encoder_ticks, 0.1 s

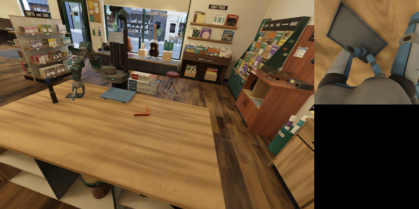R joints 45 -60 40 92 8 48 -98, 605 -34 22, 3 -9 -100, -29 95 -9, 8, tips 0 -13 158, 124 0 138, 0 13 158, -124 0 138. Torso joints 517. Base. Camera 1580 959 695, -84 -16 -51, -24 96 10
2555,1364,2505,3090,2139,2593,938,8,0,-13,158,124,0,138,0,13,158,-124,0,138,517,0,0,2048

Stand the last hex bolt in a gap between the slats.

2554,1365,2508,3090,2140,2592,938,0,0,-8,155,121,0,141,0,6,154,-121,0,140,517,0,0,2048
